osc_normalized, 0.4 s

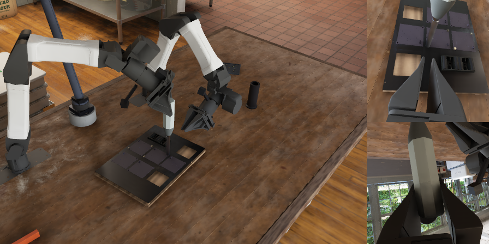R 387 62 201, 62 48 -62, -62 79 -1, 34. L 390 141 88, 1 -86 -50, -100 -1 0, 12. Camera 1034 -653 883, -51 62 -60, 75 66 4

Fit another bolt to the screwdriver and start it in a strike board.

[0.000, 0.000, 0.008, 0.000, 0.000, 0.000, 0.37, 0.002, 0.002, 0.000, 0.000, 0.000, 0.000, 0.68]
